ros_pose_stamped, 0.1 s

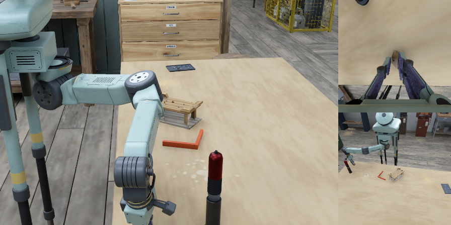R 519 -476 31, 12 32 -94, -32 -88 -35, 19. Base. Camera 517 -1359 760, 6 91 -41, 100 -7 0
pose: {position: {x: 0.5193, y: -0.4761, z: 0.0306}, orientation: {x: -0.969, y: 0.172, z: -0.032, w: 0.173}}
gripper: {position: 0.0185}
base: {forward: 0.0000, left: 0.0000, turn_left: 0.000}

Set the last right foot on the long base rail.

pose: {position: {x: 0.5184, y: -0.4763, z: 0.0336}, orientation: {x: -0.971, y: 0.173, z: -0.031, w: 0.164}}
base: {forward: 0.0000, left: 0.0001, turn_left: 0.000}
